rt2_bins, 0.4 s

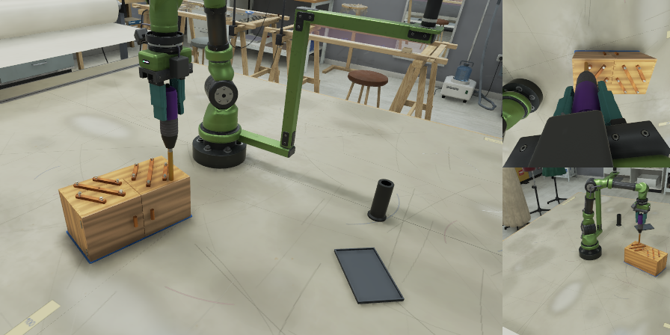R 334 103 1045, 0 1 -100, 100 -9 0, 37. Camera 879 607 1348, -75 -42 -51, -52 85 6

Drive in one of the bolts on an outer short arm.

0 129 128 127 128 128 128 182
